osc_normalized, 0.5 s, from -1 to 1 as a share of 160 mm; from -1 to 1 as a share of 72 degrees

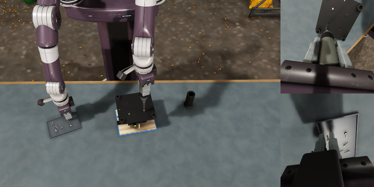R 475 -222 30, 0 1 -100, 94 34 0, 12. L 517 138 284, -1 2 -100, -95 -30 1, 36. Base. Camera 1145 117 1101, -59 1 -81, 2 100 -1

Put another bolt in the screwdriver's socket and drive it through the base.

[0.000, 0.000, 0.000, 0.000, 0.000, 0.000, 0.75, -0.006, -0.002, -0.061, 0.000, 0.000, 0.000, 0.45, 0.000, 0.000, 0.000]
